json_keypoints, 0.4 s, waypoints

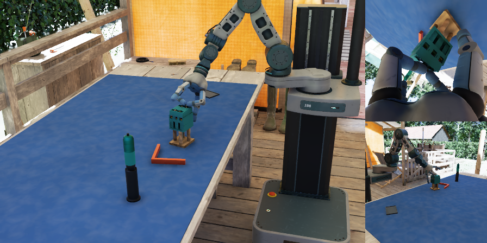R 402 -495 152, 68 -22 -70, 31 95 0, 3, tips 0 -11 127, 98 0 156, 0 11 127, -97 0 156. Base. Camera 2001 21 823, -87 -29 -40, -30 95 -3
{"arm": {"points": [321.1, -468.2, 236.4, 398.7, -505.7, 152.0, 405.8, -483.8, 152.0], "thumb": [0.0, -10.7, 127.3], "index": [97.5, 0.0, 155.6], "middle": [0.0, 11.3, 127.2], "ring": [-96.9, 0.0, 155.6]}, "base": [0.0, 0.0, 0.000]}

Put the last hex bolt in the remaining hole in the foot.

{"arm": {"points": [321.1, -468.1, 236.4, 396.9, -511.2, 152.1, 407.7, -478.1, 152.1], "thumb": [0.0, -17.1, 126.9], "index": [105.5, 0.0, 151.6], "middle": [0.0, 17.7, 126.8], "ring": [-104.9, 0.0, 151.6]}, "base": [0.1, 0.0, 0.000]}
